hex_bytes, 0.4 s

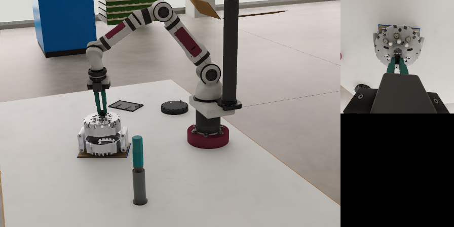R -278 638 1687, 2 99 12, -100 1 5, 11. Camera 1561, -1 36 93, 100 2 0

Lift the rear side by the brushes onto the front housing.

80680F873800800800EC4
